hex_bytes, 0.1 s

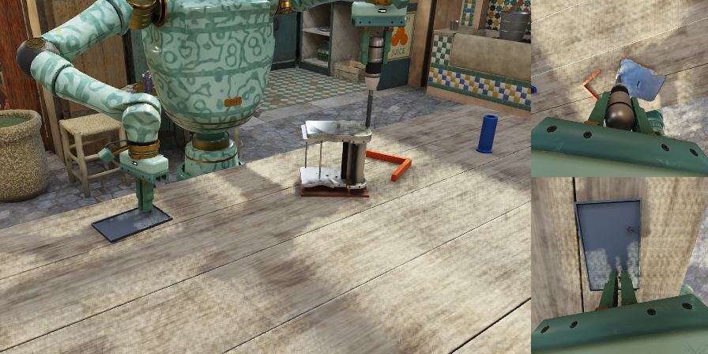R -270 528 991, -5 100 -7, -79 0 61, 7. L 249 228 1141, 0 100 -1, -100 -1 -9, 35. Base. Camera 553, 0 42 91, 100 0 0

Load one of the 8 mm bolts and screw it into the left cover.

800800800800800800EBE8067FE812800800800FEF800800800
